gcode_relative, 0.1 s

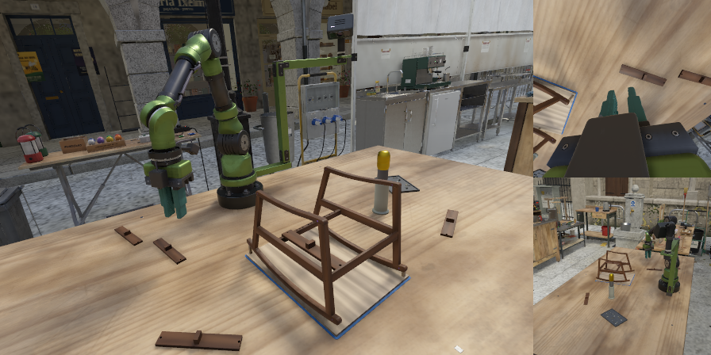R 246 -258 137, -3 -4 -100, -70 -71 5, 22. Camera 871 -317 416, -84 41 -35, 47 88 -9

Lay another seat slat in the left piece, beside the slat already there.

G91 G1 X-11.2 Y-7.2 Z-12.1 A0.2 B-0.5 C-6.4 S21.8
